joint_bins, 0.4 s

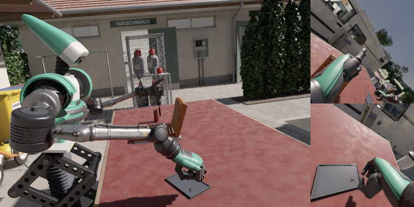R joints 76 84 -82 103 64 -41 43, 534 -411 52, 2 11 -99, 98 -17 0, 0, tips 17 36 107, 18 58 108, 7 44 74, -10 40 66, -21 39 59. L joints 18 49 -2 106 130 -40 16, 536 196 278, 0 -100 4, -99 0 -10, 0, tips 66 -95 79, 22 -44 77, 5 -39 75, -11 -36 73, -28 -42 75. Torso joints 199. Base. Camera 358 -1040 481, 12 97 -22, 99 -14 -9

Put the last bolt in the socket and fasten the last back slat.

119 120 130 91 243 145 15 0 128 128 128 128 128 128 128 128 128 128 128 128 128 128 128 128 128 128 128 128 128 128 0 128 128 128 128 128 128 128 128 128 128 128 128 128 128 128 128 128 128 128
